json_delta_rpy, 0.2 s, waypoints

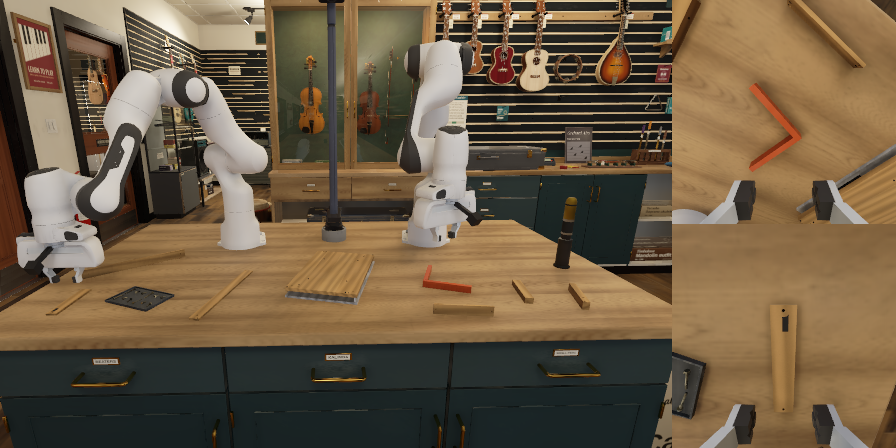R 532 -714 68, 0 0 -100, -1 -100 0, 44. L 491 296 160, 0 0 -100, 50 -87 0, 44. Camera 1476 -18 463, -97 2 -26, 2 100 -1

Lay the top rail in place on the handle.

{"right": {"position": {"x": 5.0, "y": -0.1, "z": -10.0}, "rotation": {"roll": -0.1, "pitch": 0.2, "yaw": 0.3}}, "left": {"position": {"x": 0.0, "y": -0.2, "z": 0.0}, "rotation": {"roll": 0.0, "pitch": -0.1, "yaw": -0.9}}}
